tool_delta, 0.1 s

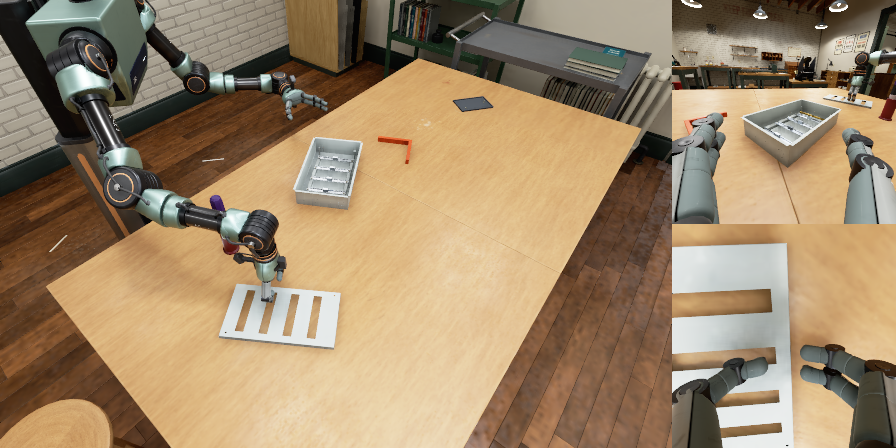R -172 854 587, 0 100 5, 11 -5 99, 31, tips 0 -24 130, 12 24 131, -12 24 131. L -113 747 1296, 52 5 -85, -85 1 -52, 126, tips 0 75 146, 12 -74 147, -12 -74 147. Base. Camera 877, -1 72 69, 100 1 0

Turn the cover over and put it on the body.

R499500515500500500499t500500500i500500500m500500500 L500500500500500500500i500500500m500501500 B500500500
